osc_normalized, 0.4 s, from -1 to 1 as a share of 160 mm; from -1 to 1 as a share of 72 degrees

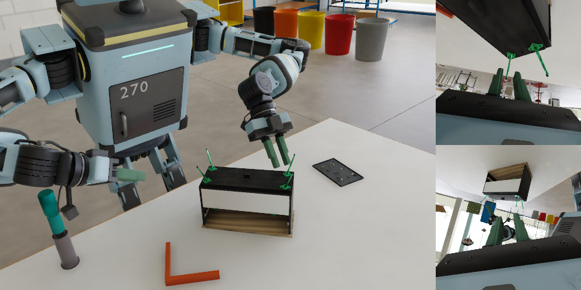R 467 -237 278, 1 86 -51, -88 -23 -42, 22. L 571 111 214, 63 -17 -76, 21 98 -4, 22. Base. Camera 1137 -484 716, -72 51 -48, 61 79 -7

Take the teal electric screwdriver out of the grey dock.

[-0.002, 0.001, 0.002, 0.000, 0.000, 0.000, 0.60, 0.000, 0.000, 0.000, 0.000, 0.000, 0.000, 0.60, -0.010, 0.038, -0.008]
